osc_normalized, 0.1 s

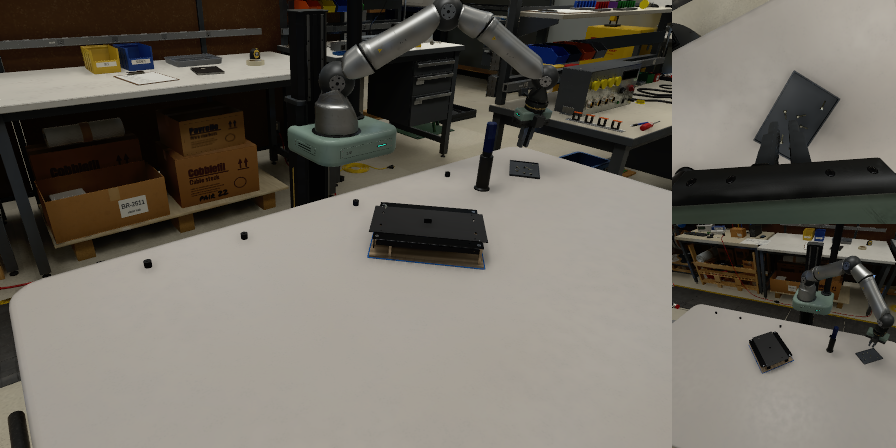R 420 497 94, -17 5 -98, 33 94 0, 11. Base. Camera 1297 -916 576, -72 52 -46, 59 81 1

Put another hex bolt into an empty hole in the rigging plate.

[-0.004, 0.005, -0.059, 0.000, 0.000, 0.000, 0.80, 0.000, 0.000, 0.000]
